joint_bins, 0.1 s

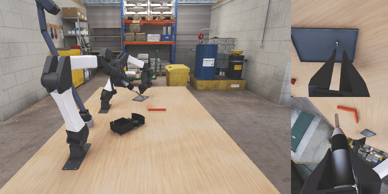R joints 69 -16 109 29 108 -33, 264 15 254, 58 64 -50, -77 22 -60, 36. L joints -41 29 85 65 87 -78, 334 581 44, 4 -3 -100, 60 80 0, 15. Camera 368 -1014 498, 0 96 -30, 100 -1 -1

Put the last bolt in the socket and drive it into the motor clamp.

128 128 128 128 128 128 88 128 128 128 128 128 128 36
